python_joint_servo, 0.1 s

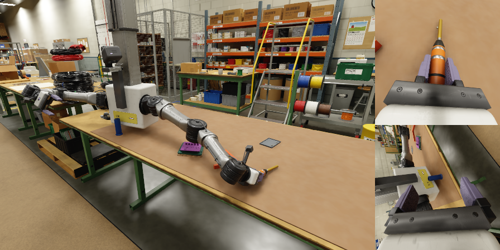R joints 105 80 -87 117 -26 77 5, 365 -280 234, -20 84 -50, 44 -38 -82, 92. L joints 64 69 -64 27 26 -103 -74, 259 891 26, -80 40 -46, 44 90 0, 31. Torso joints 111. Base. Camera 1053 982 537, -83 -44 -35, -46 89 -2
right.servo_j([1.829, 1.391, -1.525, 2.037, -0.451, 1.337, 0.093])
right.gripper.move(0.092)
left.servo_j([1.110, 1.211, -1.119, 0.465, 0.445, -1.806, -1.291])
left.gripper.move(0.031)
torso.move(0.111)
base.move(0.000, 0.000, 0.000)

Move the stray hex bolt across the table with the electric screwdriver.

left.servo_j([1.106, 1.218, -1.117, 0.480, 0.449, -1.805, -1.291])
left.gripper.move(0.021)
